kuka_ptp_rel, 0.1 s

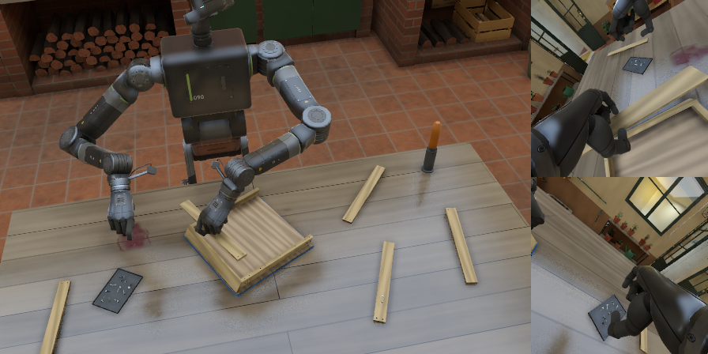R joints 20 53 -21 119 27 -66 40, 492 -305 172, 26 -1 -97, 97 -1 26, 30, tips 15 16 107, 16 79 107, 6 44 74, -10 41 66, -21 39 59. L joints 77 19 -87 84 74 -49 6, 510 -56 153, -1 -2 -100, -50 86 -2, 18, tips 17 -25 107, 17 -70 108, 6 -45 62, -10 -43 56, -22 -42 51. Torso joints 322. Base. Camera 1644 -32 1415, -73 10 -68, 17 98 -4

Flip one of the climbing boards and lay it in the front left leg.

R: GRIP(30.2)
L: PTP_REL {A1 -0.92, A2 -0.72, A3 -1.25, A4 -1.61, A5 0.17, A6 1.39, A7 -1.32}
L: GRIP(2.9)
